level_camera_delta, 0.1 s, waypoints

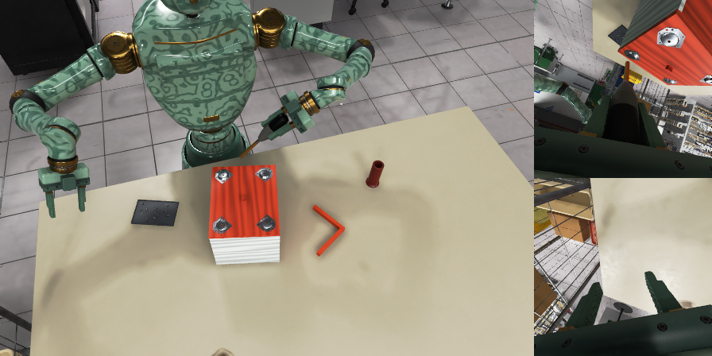R -548 923 557, -14 85 -50, 76 42 50, 62. L -7 876 791, -84 46 -30, 42 18 -89, 36. Base. Camera 1219, -1 82 58, 100 2 0

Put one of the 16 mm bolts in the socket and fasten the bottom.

R498501500500500500500 L497499499500500499490 B500489456
